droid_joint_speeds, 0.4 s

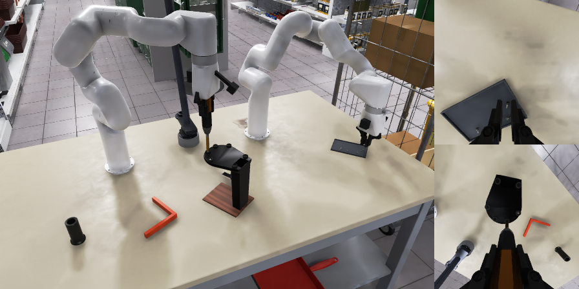R joints -66 15 118 99 -13 89 12, 386 -32 375, 0 -1 -100, 67 -74 0, 30. L joints 80 -31 -127 122 -36 44 -102, 377 700 52, 0 -1 -100, 98 22 0, 13. Camera 1282 -328 856, -78 29 -55, 36 93 -3

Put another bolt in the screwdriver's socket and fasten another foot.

[-0.01, 0.03, 0.03, 0.02, -0.02, 0.00, 0.02, 0.77, 0.00, 0.00, 0.00, 0.00, 0.00, 0.00, 0.00, 0.85]
